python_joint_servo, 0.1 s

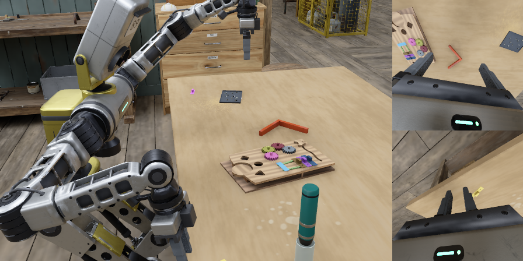R joints 115 99 -99 111 -92 96 20, 343 -485 86, 20 -3 -98, 14 99 0, 26. L joints 131 33 -105 56 -66 116 -156, 491 282 311, 1 0 -100, 0 100 0, 110. Torso joints 227. Base. Camera 447 -1137 691, -9 90 -43, 100 8 -4
right.servo_j([2.016, 1.725, -1.726, 1.935, -1.605, 1.669, 0.342])
right.gripper.move(0.026)
left.servo_j([2.291, 0.581, -1.836, 0.982, -1.145, 2.019, -2.725])
left.gripper.move(0.110)
torso.move(0.227)
base.move(0.000, 0.000, 0.000)

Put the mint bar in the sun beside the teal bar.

right.servo_j([1.994, 1.652, -1.736, 1.878, -1.567, 1.621, 0.208])
